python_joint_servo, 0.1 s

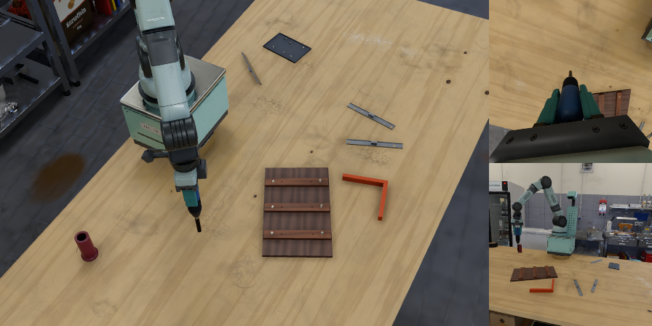R joints 44 21 -3 119 1 40 -78, 279 -321 261, 0 0 -100, -50 86 0, 36. Camera 917 -1001 1465, -37 53 -77, 86 51 -6
arm.servo_j([0.763, 0.365, -0.049, 2.078, 0.022, 0.698, -1.353])
arm.gripper.move(0.036)

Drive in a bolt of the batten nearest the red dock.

arm.servo_j([0.647, 0.399, -0.030, 2.057, 0.016, 0.685, -1.215])
arm.gripper.move(0.026)
